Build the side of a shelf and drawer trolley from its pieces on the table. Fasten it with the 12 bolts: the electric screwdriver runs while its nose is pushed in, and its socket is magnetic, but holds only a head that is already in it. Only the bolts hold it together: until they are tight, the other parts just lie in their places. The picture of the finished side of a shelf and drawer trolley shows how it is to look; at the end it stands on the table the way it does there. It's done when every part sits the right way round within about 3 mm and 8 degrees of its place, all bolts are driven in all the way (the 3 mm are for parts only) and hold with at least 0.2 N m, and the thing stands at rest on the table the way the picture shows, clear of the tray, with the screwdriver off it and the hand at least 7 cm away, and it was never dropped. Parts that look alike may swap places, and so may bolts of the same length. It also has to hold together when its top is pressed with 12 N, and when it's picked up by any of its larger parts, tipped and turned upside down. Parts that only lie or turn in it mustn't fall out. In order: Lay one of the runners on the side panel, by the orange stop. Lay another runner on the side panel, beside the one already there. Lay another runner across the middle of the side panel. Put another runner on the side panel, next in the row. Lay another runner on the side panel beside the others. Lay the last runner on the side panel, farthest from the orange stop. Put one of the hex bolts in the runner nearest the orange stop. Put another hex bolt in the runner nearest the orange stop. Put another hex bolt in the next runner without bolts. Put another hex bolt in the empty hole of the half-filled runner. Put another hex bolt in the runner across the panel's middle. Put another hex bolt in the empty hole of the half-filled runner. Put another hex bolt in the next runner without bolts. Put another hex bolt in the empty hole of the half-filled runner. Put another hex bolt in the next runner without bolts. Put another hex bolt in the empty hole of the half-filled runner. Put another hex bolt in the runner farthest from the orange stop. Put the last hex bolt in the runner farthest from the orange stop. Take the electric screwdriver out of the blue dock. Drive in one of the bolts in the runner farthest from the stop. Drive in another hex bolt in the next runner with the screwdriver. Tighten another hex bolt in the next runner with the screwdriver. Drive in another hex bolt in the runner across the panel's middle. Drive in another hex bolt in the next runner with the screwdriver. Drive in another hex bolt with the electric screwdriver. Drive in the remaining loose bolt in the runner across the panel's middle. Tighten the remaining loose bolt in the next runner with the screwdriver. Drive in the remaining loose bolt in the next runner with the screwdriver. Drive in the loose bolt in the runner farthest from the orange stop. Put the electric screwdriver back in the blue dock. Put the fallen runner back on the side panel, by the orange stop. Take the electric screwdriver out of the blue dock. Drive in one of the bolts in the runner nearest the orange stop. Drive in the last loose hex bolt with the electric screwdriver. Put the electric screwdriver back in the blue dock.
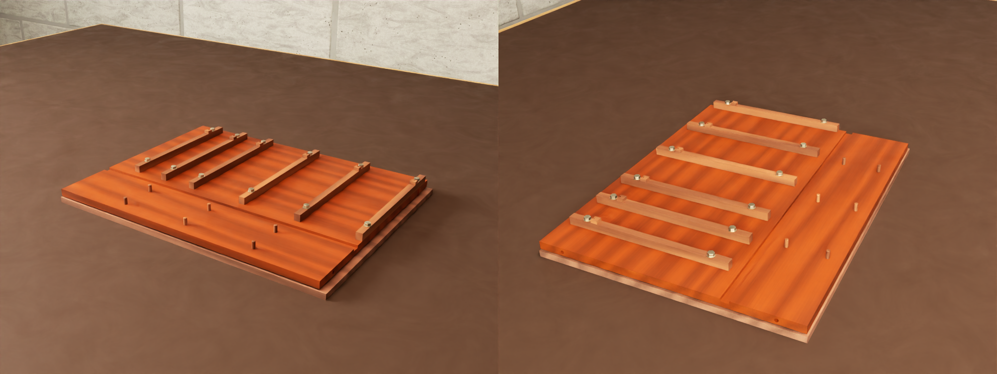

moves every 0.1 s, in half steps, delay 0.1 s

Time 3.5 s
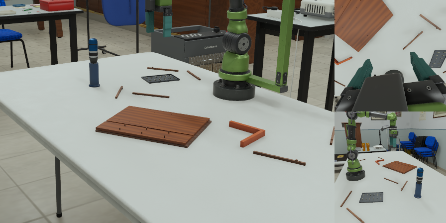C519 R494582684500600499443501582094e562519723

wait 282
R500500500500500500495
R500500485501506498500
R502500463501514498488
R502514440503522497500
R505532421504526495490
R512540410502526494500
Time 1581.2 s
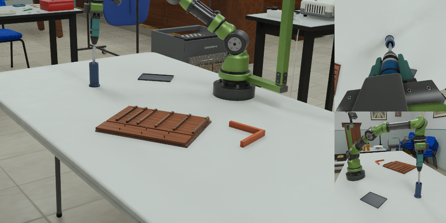C519 R428597751493600502478497597038e509553745

R493544504499500496500
R495540505499500496500
R495540503497500495500
R496544501497500495500
R496544499499500496500
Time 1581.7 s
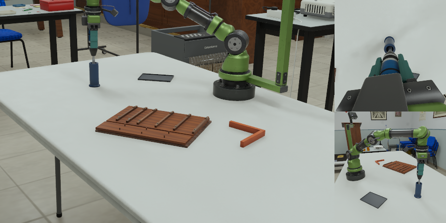C519 R426609752498600500478499598038e505559746

R497538497
R499524498e499508512
R500508500
hold
hold
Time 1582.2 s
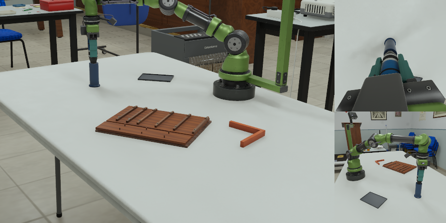C519 R426618752501600500478500598038e503563747

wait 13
R498500499499500502518
R498502499
hold
hold
hold
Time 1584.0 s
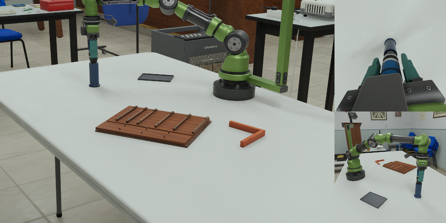C519 R425618752500600499478500598056e504562748

hold
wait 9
R500496500
R500484500
R500466500
R498446499503500505500
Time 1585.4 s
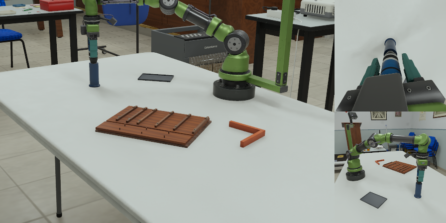C519 R425617752500600500478500598056e504562748

R501428498503500511500
R503414497505500514500
R503426497505500512500
R503464497
R502492501
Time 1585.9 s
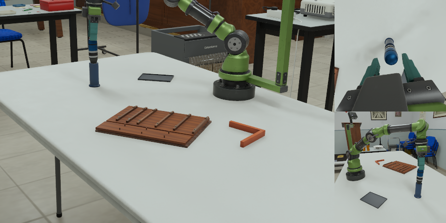C519 R426597751490599503478495597056e508553745

hold
hold
hold
hold
hold
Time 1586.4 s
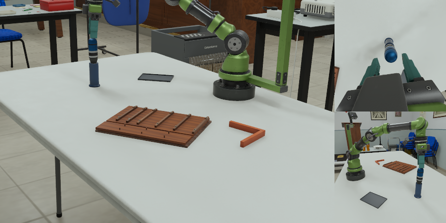C519 R426597751490599503478495597056e508553745

hold
hold
hold
hold
hold
